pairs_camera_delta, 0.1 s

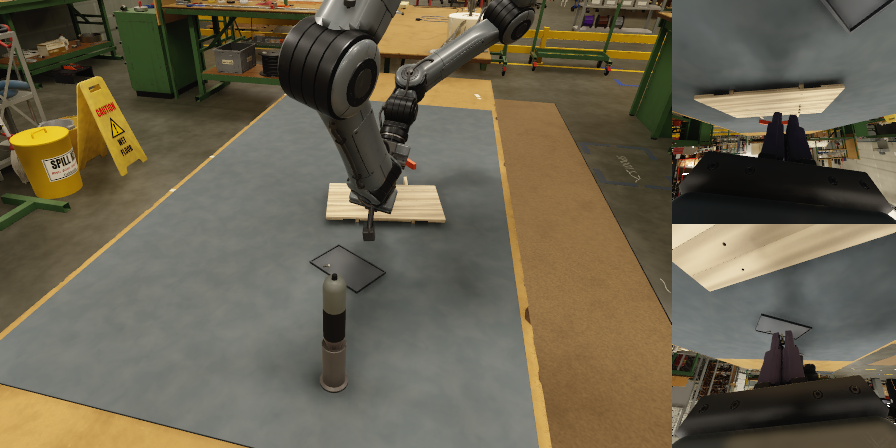R 98 -78 1062, -29 95 -9, 95 28 -11, 6. L 87 -47 1055, 7 13 99, -95 -29 10, 9. Base. Camera 626, 1 -84 -54

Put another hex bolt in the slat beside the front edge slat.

R: position x=-2 y=-5 z=+7 rotation rx=+1.5 ry=+4.2 rz=-0.9 grip=-6 | L: position x=-8 y=+10 z=-15 rotation rx=-3.5 ry=-0.5 rz=+6.2 grip=+1
